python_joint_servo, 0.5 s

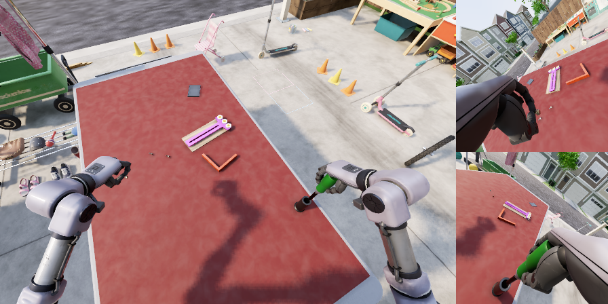R joints 7 36 123 48 -86 -2, 471 -327 1028, -2 4 -100, 90 44 0, 23, tips 15 26 124, 22 65 125, 5 65 125, -12 43 56, -28 40 51. L joints 0 38 122 38 -64 -1, 510 360 1028, 26 0 -97, -91 34 -24, 0, tips 15 -39 108, 21 -51 109, 5 -45 63, -12 -42 56, -28 -41 51. Torso joints 528. Base. Head 0 58. Camera 229 0 1627, 53 0 -85, 0 -100 0
right.servo_j([0.121, 0.620, 2.153, 0.833, -1.504, -0.032])
right.gripper.move(0.023)
right.move_thumb(0.015, 0.026, 0.124)
right.move_index(0.022, 0.065, 0.125)
right.move_middle(0.005, 0.065, 0.125)
right.move_ring(-0.012, 0.043, 0.056)
right.move_little(-0.028, 0.040, 0.051)
left.servo_j([0.007, 0.659, 2.122, 0.658, -1.115, -0.019])
left.gripper.move(0.000)
left.move_thumb(0.015, -0.039, 0.108)
left.move_index(0.021, -0.051, 0.109)
left.move_middle(0.005, -0.045, 0.063)
left.move_ring(-0.012, -0.042, 0.056)
left.move_little(-0.028, -0.041, 0.051)
torso.move(0.528)
base.move(0.000, 0.000, 0.000)
head.move(-0.001, 1.012)

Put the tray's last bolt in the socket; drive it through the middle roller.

right.servo_j([0.133, 0.620, 2.153, 0.843, -1.512, -0.041])
right.gripper.move(0.008)
right.move_thumb(0.019, 0.056, 0.113)
right.move_index(0.021, 0.048, 0.120)
right.move_middle(0.005, 0.049, 0.119)
right.move_ring(-0.012, 0.042, 0.056)
right.move_little(-0.027, 0.039, 0.052)
left.servo_j([0.022, 0.633, 2.116, 0.651, -1.135, -0.031])
left.move_thumb(0.018, -0.047, 0.105)
left.move_index(0.020, -0.041, 0.102)
left.move_ring(-0.012, -0.043, 0.057)
head.move(0.001, 1.012)
